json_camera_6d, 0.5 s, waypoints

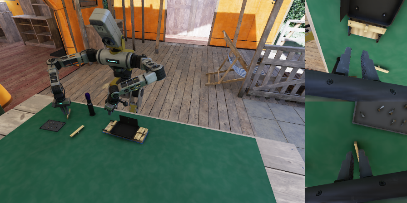R -667 86 1216, -1 81 59, -98 12 -18, 12. L -287 73 1089, -29 63 72, -37 62 -69, 22. Base. Camera 852, 2 -81 -59
{"right": {"position": [-0.667, 0.086, 1.216], "rotation": [0.217, 0.574, -0.789, -0.976, 0.118, -0.183], "gripper": 0.012}, "left": {"position": [-0.287, 0.073, 1.089], "rotation": [0.882, 0.468, -0.057, -0.372, 0.618, -0.693], "gripper": 0.022}, "base": [0.000, 0.000, 0.000]}

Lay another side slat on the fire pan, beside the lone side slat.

{"right": {"position": [-0.668, 0.118, 1.239], "rotation": [0.212, 0.575, -0.790, -0.977, 0.107, -0.185], "gripper": 0.012}, "left": {"position": [-0.287, 0.073, 1.089], "rotation": [0.882, 0.468, -0.057, -0.372, 0.618, -0.693], "gripper": 0.022}, "base": [0.000, 0.000, 0.000]}
